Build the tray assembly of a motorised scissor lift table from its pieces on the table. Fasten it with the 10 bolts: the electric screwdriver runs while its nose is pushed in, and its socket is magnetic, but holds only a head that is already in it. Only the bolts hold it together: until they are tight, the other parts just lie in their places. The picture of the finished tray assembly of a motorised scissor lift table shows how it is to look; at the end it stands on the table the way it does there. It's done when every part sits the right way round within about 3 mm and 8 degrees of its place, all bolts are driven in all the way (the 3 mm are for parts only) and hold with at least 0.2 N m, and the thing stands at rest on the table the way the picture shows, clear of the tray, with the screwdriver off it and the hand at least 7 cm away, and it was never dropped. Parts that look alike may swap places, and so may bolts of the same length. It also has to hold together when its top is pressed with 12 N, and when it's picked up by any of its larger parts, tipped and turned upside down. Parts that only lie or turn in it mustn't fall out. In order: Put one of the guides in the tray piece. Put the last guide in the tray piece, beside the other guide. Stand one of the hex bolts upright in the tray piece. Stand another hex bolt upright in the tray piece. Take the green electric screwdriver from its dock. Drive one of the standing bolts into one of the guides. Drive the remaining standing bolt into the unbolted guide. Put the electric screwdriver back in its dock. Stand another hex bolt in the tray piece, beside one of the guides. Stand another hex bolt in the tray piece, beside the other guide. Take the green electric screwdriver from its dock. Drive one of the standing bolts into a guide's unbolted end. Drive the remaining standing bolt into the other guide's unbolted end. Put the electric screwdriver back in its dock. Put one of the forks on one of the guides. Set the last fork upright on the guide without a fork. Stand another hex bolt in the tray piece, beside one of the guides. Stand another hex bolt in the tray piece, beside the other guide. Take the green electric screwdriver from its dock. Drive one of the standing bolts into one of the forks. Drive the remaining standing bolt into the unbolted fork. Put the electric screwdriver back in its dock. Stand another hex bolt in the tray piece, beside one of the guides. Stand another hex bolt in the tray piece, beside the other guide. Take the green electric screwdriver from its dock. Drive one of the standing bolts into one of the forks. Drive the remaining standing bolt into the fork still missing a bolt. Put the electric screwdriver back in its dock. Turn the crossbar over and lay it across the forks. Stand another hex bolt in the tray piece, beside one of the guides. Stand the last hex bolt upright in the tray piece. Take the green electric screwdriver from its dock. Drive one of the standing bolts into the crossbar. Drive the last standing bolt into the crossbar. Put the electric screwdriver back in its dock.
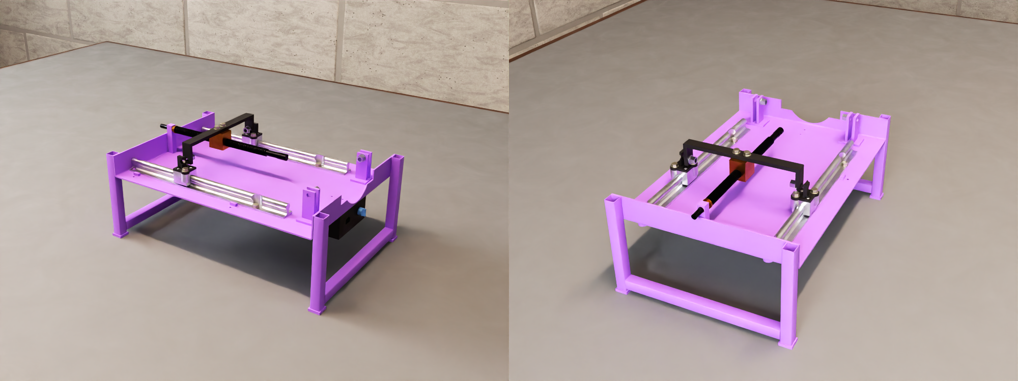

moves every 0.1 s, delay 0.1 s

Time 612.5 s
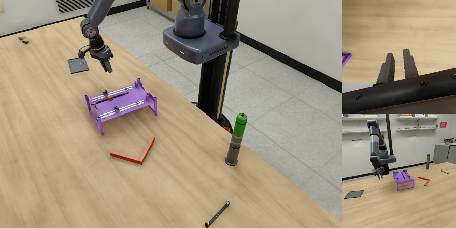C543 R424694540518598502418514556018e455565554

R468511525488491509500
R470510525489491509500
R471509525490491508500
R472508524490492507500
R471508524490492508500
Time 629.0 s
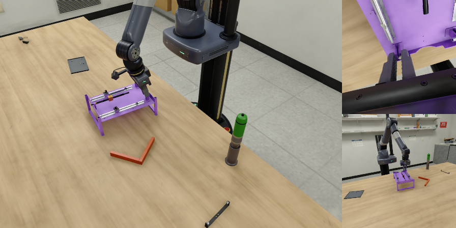C543 R477685481522596514450499587012e490559515

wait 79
R500498501
R500496501
R500491501
R500486500
R503482497499500500540
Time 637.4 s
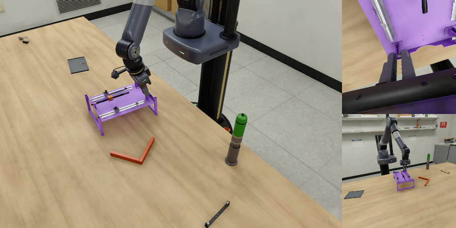C543 R477683481523596514451499587012e491557516

R508480493499500500540
R515477489499500501540
R522475484499500502537
R528472480499500502500
R531469477499500502500
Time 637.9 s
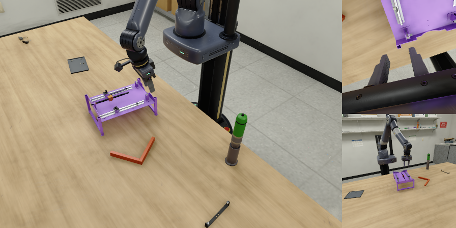C543 R485671475520597512450500587047e500550518

R533469476498500502500
R534473476498500502500
R535477474498500502500
R536480474498500502500
R537483473498500503500
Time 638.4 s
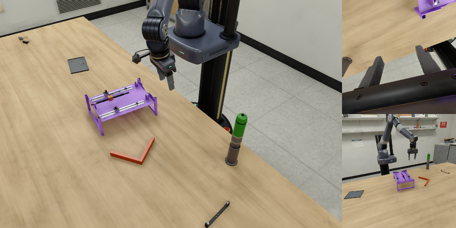C543 R504656460516598509451500587062e513546519

R539484472498500503500
R541485470498500502500
R540485470498500502500
R539486470498500503500
R539487471498500503500
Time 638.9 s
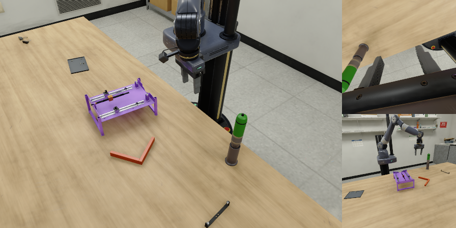C543 R525648443510599506451500587062e525549513

R539490471498500502500
R538494470498500502500
R538500469498500503500
R538505469497500503500
R537510470497500503500
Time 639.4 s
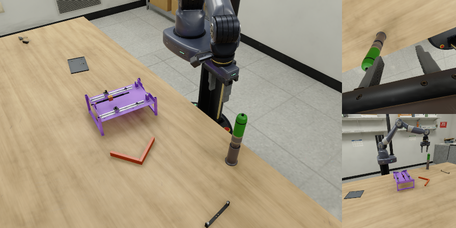C543 R546645425504600503451499587062e537562503

R534513474498500502500
R527512480498500501500
R516508488
R507503494499500501500
hold
